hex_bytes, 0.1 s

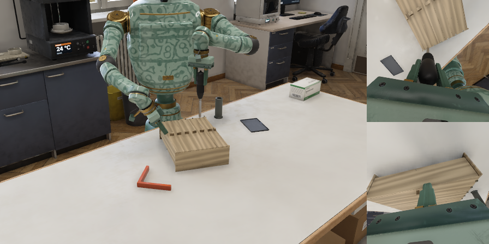R -84 734 1532, 49 86 13, -26 1 97, 0. L 78 563 1702, -1 100 0, -91 0 41, 35. Base. Camera 834, 0 41 91, 100 0 0

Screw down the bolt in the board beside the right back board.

800800800800800800FEE804803802800800800FF5800800800
